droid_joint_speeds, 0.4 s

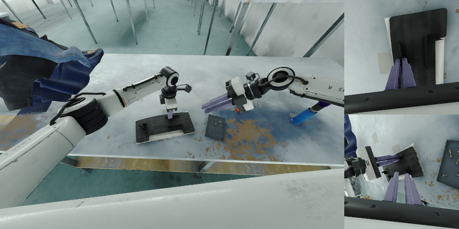R joints 82 73 -97 108 -58 45 -135, 453 -194 156, 19 69 -70, -41 -59 -70, 16. L joints 69 -4 -80 52 66 -86 -29, 522 -34 28, 0 0 -100, -99 -10 0, 6. Torso joints 361. Base. Head -6 54. Camera 143 -8 561, 59 -6 -81, -10 -99 0

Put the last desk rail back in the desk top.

[0.00, 0.00, 0.00, 0.00, 0.00, 0.00, 0.00, 0.87, 0.00, -0.01, 0.00, -0.01, 0.00, 0.00, -0.01, 0.84, 0.000, 0.000, 0.000, 0.000, 0.00, 0.00]
